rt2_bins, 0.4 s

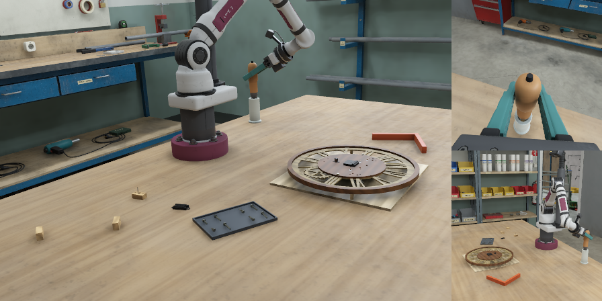R -92 358 168, -83 -21 -52, -25 97 0, 34. Camera 939 -892 428, -65 69 -31, 74 67 -6

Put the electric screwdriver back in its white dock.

0 129 128 124 128 128 128 253
